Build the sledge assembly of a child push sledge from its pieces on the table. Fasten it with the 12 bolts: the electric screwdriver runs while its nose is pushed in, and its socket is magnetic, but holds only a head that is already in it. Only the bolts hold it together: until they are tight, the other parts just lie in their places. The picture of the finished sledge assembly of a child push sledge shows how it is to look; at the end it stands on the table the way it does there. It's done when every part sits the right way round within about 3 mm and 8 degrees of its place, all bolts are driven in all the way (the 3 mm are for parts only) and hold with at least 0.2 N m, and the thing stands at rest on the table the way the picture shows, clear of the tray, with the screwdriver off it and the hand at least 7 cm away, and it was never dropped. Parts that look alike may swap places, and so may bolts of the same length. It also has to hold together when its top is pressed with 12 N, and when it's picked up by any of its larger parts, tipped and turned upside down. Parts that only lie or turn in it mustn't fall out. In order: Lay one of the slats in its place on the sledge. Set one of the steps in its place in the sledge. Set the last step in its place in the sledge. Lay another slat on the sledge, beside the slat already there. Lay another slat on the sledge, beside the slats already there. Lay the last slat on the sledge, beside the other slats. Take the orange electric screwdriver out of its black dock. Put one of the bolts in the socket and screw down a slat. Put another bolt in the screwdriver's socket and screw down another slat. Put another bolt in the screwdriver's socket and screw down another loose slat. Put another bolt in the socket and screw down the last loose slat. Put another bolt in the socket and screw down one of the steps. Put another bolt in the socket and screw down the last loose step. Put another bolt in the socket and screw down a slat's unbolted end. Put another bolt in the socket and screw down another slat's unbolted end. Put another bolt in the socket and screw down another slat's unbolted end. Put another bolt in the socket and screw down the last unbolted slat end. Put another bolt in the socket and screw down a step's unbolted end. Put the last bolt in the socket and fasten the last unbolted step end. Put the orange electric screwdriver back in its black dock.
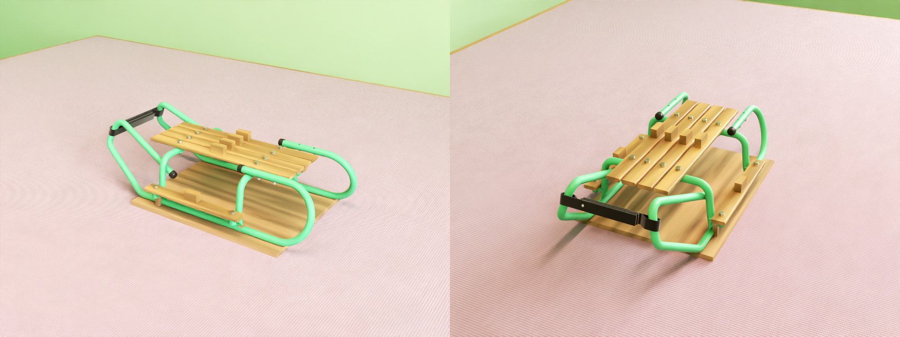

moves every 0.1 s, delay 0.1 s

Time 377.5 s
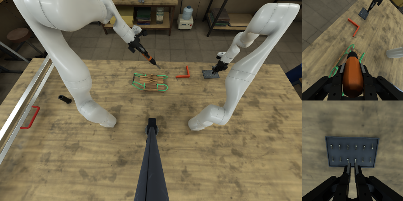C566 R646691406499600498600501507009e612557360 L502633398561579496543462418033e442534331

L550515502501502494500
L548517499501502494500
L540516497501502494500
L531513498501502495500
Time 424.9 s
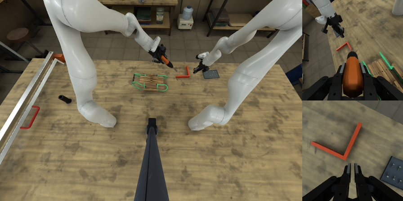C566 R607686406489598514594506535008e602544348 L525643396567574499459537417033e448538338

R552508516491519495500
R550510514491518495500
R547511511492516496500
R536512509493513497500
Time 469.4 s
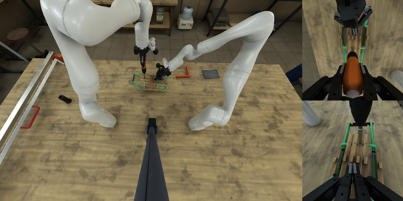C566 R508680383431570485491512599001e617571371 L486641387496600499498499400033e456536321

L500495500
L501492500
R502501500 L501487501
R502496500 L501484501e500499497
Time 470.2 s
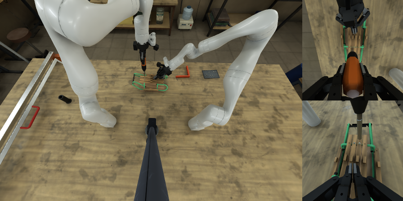C566 R512676384432572488495513599002e618565365 L487632387496600499498499400033e455535320

R538498509500513494500 L506482502502504496500
R548502511500516492500 L512479504504507493500
R552503511499518491500 L520476507507511489500
R554502512499519491500 L528478508508515485500
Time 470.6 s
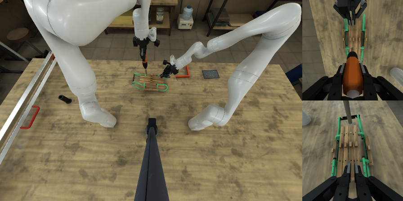C566 R530676388439579502519512597008e622555353 L492624388506600505488505401033e449532317

R552501511499518491500 L533484509508516482500
R545500510498515492500 L535491508507516481500e478495500
R540501511498514493500 L535496508507515480500e478496506
R539501510498513493500 L533501508505513481500
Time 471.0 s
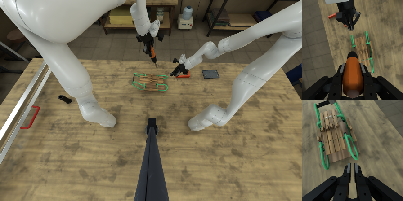C566 R550677393450585513543511590008e620547342 L506621392534594510469521407033e441530318

R539502508497513493500 L529503509503512482500e488502518
R538502508497513494500 L527508509502511484500e490504525
R542502509497514493500 L526516508501510484500e491507531
R549502510496516492500 L526525505500509485500e492510536
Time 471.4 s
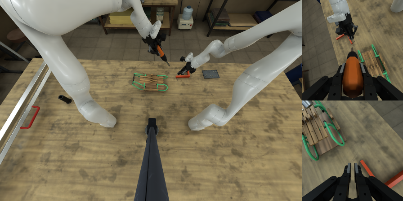C566 R567677396461590518560510579008e616542337 L518624395556583505460532414033e437532327

R552502512495518492500 L519534505499506488500
R553502514495518492500 L512538503499504492500
R554502515494518492500 L506534502499502495500
R554501514494518493500 L504524500499501497500
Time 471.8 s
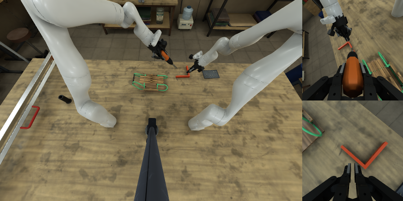C566 R586678400474595520578508563008e610540336 L524637396566575500458536417033e437537341

R553501514493518493500 L503512500499501498500
R553501514492518493500 L501506498
R553501514492517494500
R553502513492517495500
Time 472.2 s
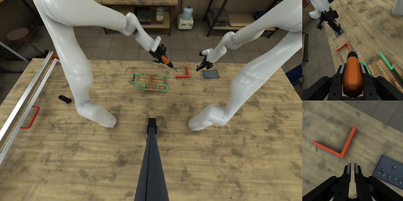C566 R609678406487598515592506539008e608542342 L525642396567574499458536417033e437538344

R551508512492517495500e498517527 L501499500500500499500
R549513511492516495500
R544520508493515496500
R540524508494513497500
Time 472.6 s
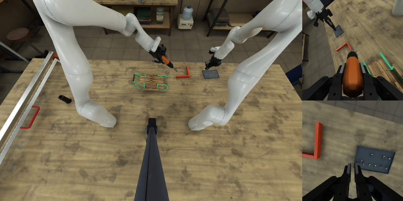C566 R632683411497600505599503513008e609551354 L525643396567574499458537417033e437538344

R530525506495510498500
R522521505496507498500
R512515504498505499500
R505510503
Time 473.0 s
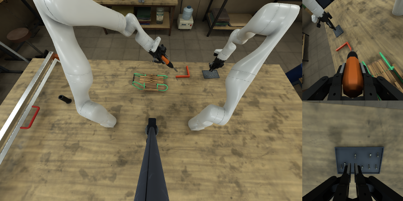C566 R642692414499600499600501501008e613560362 L525643396567574499458536417033e437538344

R501505501
L499499500
hold
hold
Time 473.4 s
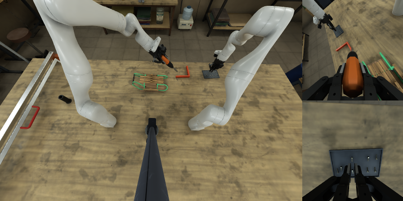C566 R642693414499600499600501500008e613561363 L525643396567574499458536417033e437538344

hold
R500500500
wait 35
R500503500
R500506500
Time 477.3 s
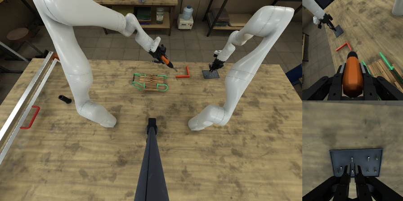C566 R642694414499600499600501500008e613561363 L525643396568574499458536417033e437538344

R500508499499499500500
R500508499
R500508500
R499509500
